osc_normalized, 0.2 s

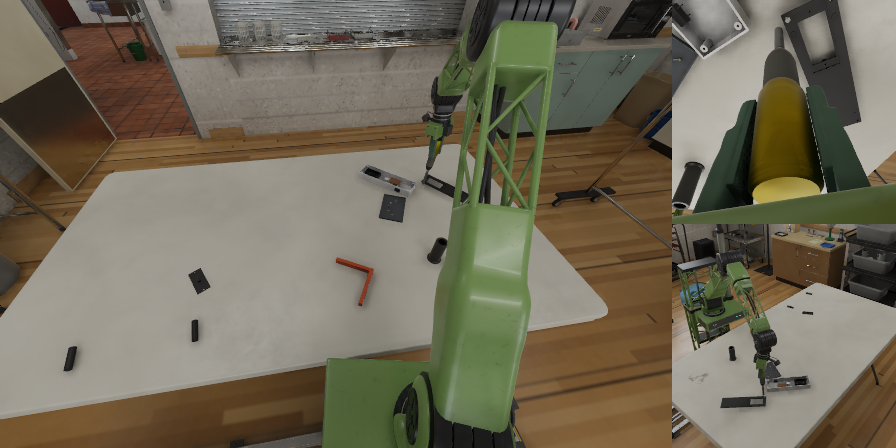R 932 -173 169, -10 -9 -99, 68 -74 -1, 34. Base. Head 2 48. Camera 19 197 747, 67 2 -74, 3 -100 0

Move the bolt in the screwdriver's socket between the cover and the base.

[0.000, 0.005, 0.044, 0.000, 0.000, 0.000, 1.00, 0.000, 0.000, 0.000, 0.000, 0.000]
